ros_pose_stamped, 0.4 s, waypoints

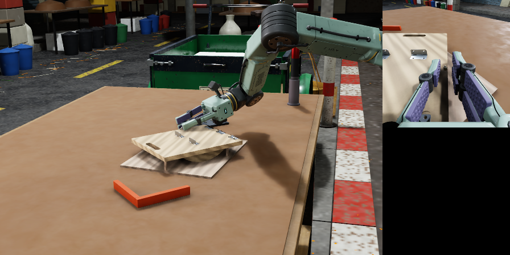R 822 72 56, 66 71 -26, 73 -68 0, 19. Base. Camera 386 1511 483, 27 -92 -28, -96 -27 -2
pose: {position: {x: 0.8217, y: 0.0719, z: 0.0560}, orientation: {x: -0.728, y: -0.319, z: -0.556, w: 0.243}}
gripper: {position: 0.0193}
base: {forward: 0.0000, left: 0.0000, turn_left: 0.000}

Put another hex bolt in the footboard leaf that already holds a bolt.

pose: {position: {x: 0.8214, y: 0.0719, z: 0.0569}, orientation: {x: -0.728, y: -0.319, z: -0.556, w: 0.243}}
gripper: {position: 0.0003}
base: {forward: 0.0000, left: -0.0003, turn_left: 0.000}
